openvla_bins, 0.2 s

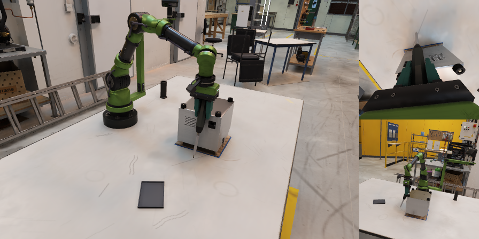R 88 -22 906, -1 86 51, -90 -23 37, 33. Camera 563, 5 -89 -45

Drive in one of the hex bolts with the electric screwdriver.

128 128 128 128 128 128 1
